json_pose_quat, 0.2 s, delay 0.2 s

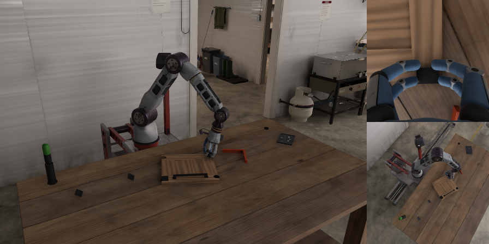R 725 208 28, -12 -27 -95, -90 44 -1, 17, tips 18 -20 128, 18 14 127, -18 27 131, -18 -27 131. Base. Camera 2031 -683 881, -81 45 -38, 49 87 0
{"arm": {"position": [0.725, 0.208, 0.028], "rotation": [0.126, 0.523, -0.839, 0.084], "gripper": 0.017, "thumb": [0.018, -0.020, 0.128], "index": [0.018, 0.014, 0.127], "middle": [-0.018, 0.027, 0.131], "ring": [-0.018, -0.027, 0.131]}, "base": [0.000, 0.000, 0.000]}

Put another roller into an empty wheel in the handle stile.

{"arm": {"position": [0.725, 0.206, 0.023], "rotation": [0.122, 0.527, -0.837, 0.085], "middle": [-0.018, 0.016, 0.127], "ring": [-0.018, -0.017, 0.127]}}
